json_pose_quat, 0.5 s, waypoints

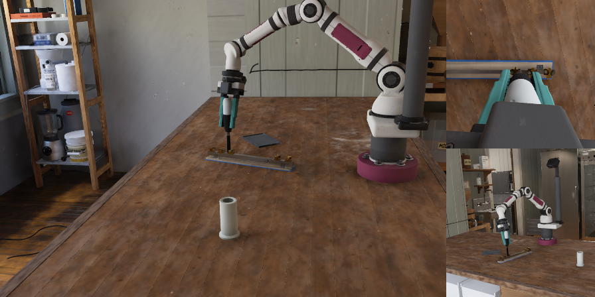R 500 -65 129, 10 24 -97, 93 -36 1, 30. Camera 206 1356 516, 20 -93 -31, -98 -20 -4
{"arm": {"position": [0.500, -0.065, 0.129], "rotation": [0.072, -0.818, -0.560, -0.110], "gripper": 0.030}}

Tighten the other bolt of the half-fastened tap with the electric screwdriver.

{"arm": {"position": [0.500, -0.066, 0.134], "rotation": [0.073, -0.831, -0.542, -0.107], "gripper": 0.000}}
